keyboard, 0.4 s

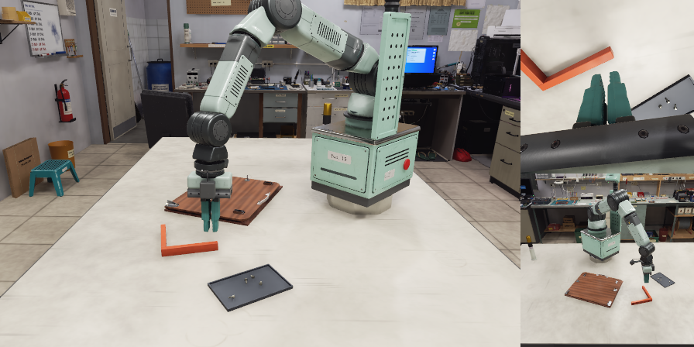R -111 414 825, 0 100 -8, 100 0 -4, 9. Camera 487, 0 33 94, 100 -1 0

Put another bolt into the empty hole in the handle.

> d52 f4 s71 k9 q6
